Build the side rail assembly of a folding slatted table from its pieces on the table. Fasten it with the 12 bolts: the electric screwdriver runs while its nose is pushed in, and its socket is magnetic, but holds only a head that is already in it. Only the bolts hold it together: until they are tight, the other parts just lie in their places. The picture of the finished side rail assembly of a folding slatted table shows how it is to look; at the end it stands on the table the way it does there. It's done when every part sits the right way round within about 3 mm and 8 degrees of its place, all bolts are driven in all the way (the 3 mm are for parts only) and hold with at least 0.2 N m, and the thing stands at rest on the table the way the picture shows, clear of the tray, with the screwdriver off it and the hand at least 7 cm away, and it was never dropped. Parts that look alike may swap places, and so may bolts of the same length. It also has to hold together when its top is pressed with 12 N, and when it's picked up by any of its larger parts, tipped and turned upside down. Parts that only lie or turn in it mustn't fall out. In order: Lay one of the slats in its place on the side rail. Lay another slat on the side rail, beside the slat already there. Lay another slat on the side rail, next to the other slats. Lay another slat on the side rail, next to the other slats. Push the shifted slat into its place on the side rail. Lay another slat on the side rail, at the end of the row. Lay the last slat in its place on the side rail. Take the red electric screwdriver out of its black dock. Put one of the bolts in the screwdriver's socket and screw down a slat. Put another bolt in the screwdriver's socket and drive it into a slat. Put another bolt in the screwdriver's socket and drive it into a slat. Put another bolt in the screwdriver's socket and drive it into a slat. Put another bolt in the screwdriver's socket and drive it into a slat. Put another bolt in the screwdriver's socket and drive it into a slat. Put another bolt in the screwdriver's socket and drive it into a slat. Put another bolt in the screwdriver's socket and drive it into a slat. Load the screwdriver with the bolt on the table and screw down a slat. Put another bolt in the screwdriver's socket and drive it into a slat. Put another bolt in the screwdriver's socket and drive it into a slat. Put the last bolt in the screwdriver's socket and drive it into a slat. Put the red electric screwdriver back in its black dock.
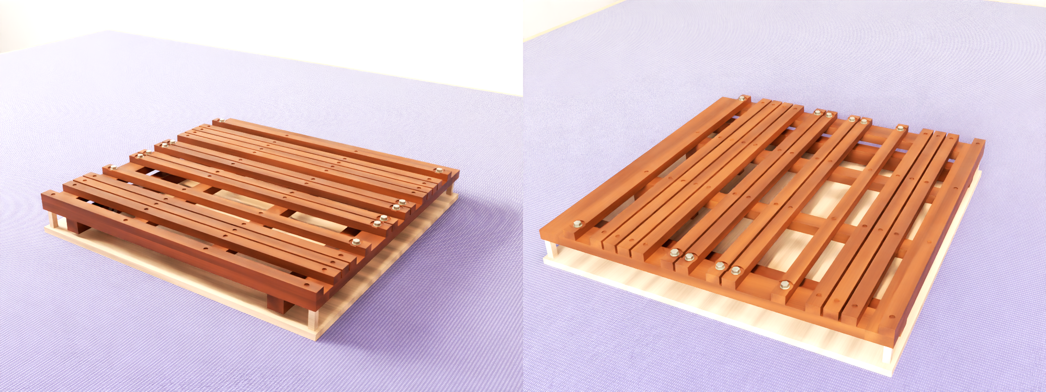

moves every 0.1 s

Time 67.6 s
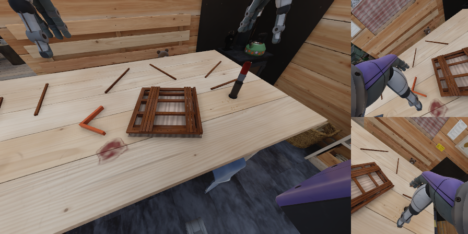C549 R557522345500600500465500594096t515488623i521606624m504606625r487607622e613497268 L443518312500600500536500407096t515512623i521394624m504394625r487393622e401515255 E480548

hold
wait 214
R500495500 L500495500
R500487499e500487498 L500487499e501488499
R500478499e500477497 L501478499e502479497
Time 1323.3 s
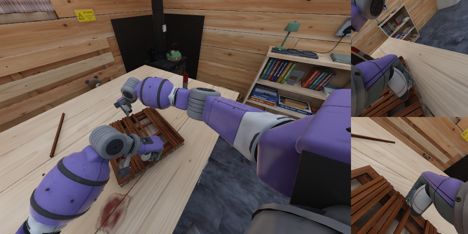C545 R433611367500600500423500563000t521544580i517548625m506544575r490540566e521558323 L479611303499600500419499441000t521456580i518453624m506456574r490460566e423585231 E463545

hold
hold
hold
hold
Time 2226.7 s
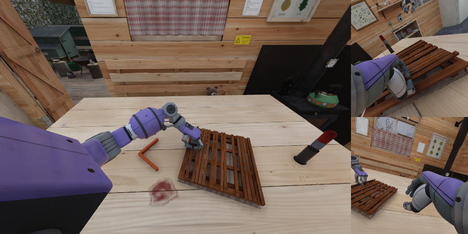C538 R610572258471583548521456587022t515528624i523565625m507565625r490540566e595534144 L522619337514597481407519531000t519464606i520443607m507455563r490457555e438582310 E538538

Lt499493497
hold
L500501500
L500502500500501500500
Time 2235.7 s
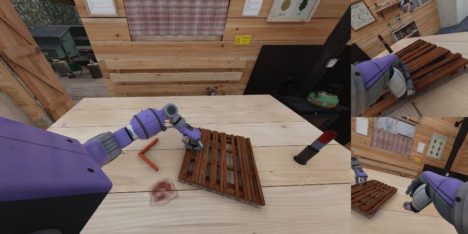C538 R610572258471583548521456587022t515528624i523565625m507565625r490540566e595534145 L522621337514597481407519532000t519464606i520443607m507455563r490457555e439582310 E538538

L500498499
L500496500
L500495500
L500496500
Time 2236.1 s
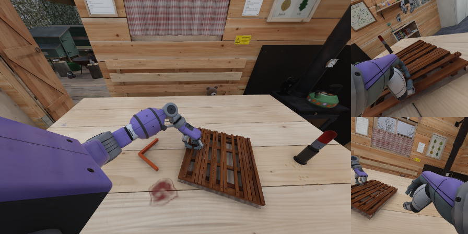C538 R610572258471583548521456587022t515528624i523565625m507565625r490540566e595534145 L522620337514597481407519532000t519464606i520443607m507455563r490457555e438582310 E538538

hold
hold
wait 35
L500501500
L500502501
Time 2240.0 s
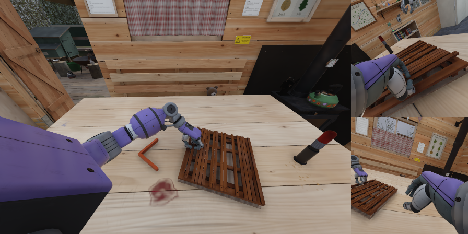C538 R610572258471583548521456587022t515528624i523565625m507565625r490540566e595534145 L522619337514597481407519532000t519464606i520443607m507455563r490457555e438582310 E538538

L500503501t500494497
hold
L500502500
L500503500
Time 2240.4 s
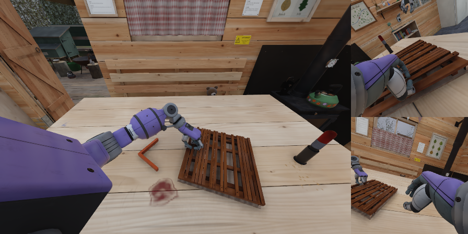C538 R610572258471583548521456587022t515528624i523565625m507565625r490540566e595534145 L522620337514597481407519532000t519464606i520443607m507455563r490457555e439582310 E538538

hold
hold
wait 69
Li501507495
hold
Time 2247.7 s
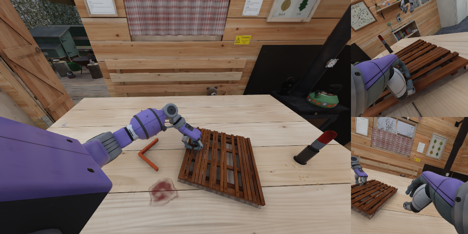C538 R610572258471583548521456587022t515528624i523565625m507565625r490540566e595534145 L522621337514597481407519532000t519464606i520443607m507455563r490457555e439582310 E538538

hold
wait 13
Lt499495498i500505497
Lt500499499i500502499
Lt500501500i500499500
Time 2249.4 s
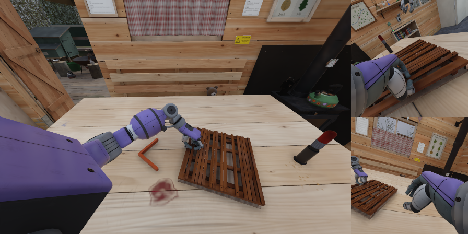C538 R610572258471583548521456587022t515528624i523565625m507565625r490540566e595534145 L522621337514597481407519532000t519464606i519443607m507455563r490457555e439582310 E538538

Lt501502500
Lt501500500
L499499500t500501500i500498500m500500501r500500501
Lt499503500i499496500m500501505r500502505
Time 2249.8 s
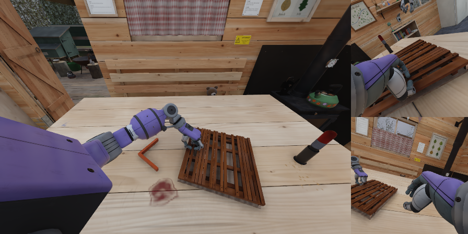C538 R610572258471583548521456587022t515528624i523565625m507565625r490540566e595534145 L522621337514597481407519532002t520466606i519442607m507455563r490457556e439582310 E538538

Lm500501506r500503506
Lt499502500m500500506r500503507
Lt499501500m500500506r500501506
Lt499502500i499497500m500500505
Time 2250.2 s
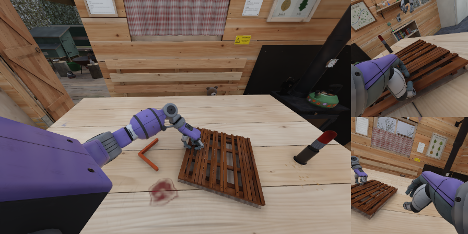C538 R610572258471583548521456587022t515528624i523565625m507565625r490540566e595534145 L521621337514597481407519532006t518468606i518438607m507456570r490460564e438582310 E538538

hold
L500499500t499502500
Lm500500501
L500497500t500501500
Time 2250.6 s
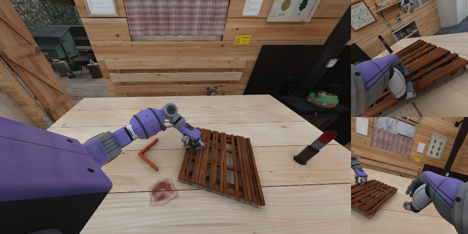C538 R610572258471583548521456587022t515528624i523565625m507565625r490540566e595534144 L521620337514597481407519532010t517470606i518435607m507456574r490460565e438582310 E538538

L500494500
L500491501
L500485501
L500481501t500501500i500499500
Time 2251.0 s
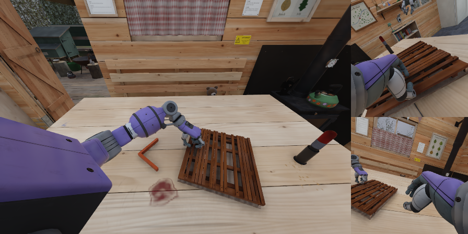C538 R610572258471583548521456587022t515528624i523565625m507565625r490540566e595534145 L521617338514597481407519532010t517471606i518435607m507456574r490460565e438581311 E538538

L500481501e497491506
L500486501
L500492501
L500497500
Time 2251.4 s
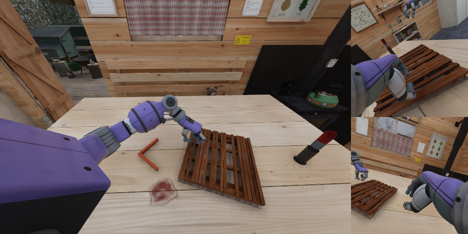C538 R610572258471583548521456587022t515528624i523565625m507565625r490540566e595534145 L521610338514597481407519532011t517472606i518434607m507456574r490460565e437578312 E538538

hold
hold
hold
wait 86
L500498500
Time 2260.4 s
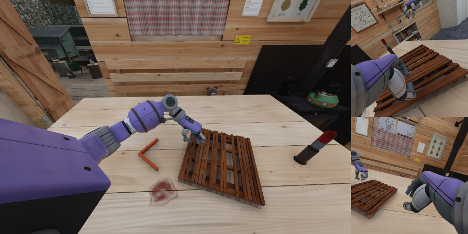C538 R610572258471583548521456587022t515528624i523565625m507565625r490540566e595534145 L521610338514597481407519532011t517472606i518434607m507456574r490460565e437578312 E538538

L499489500
L498476500499499500500
L491462501498492497500
L483454502497483494500
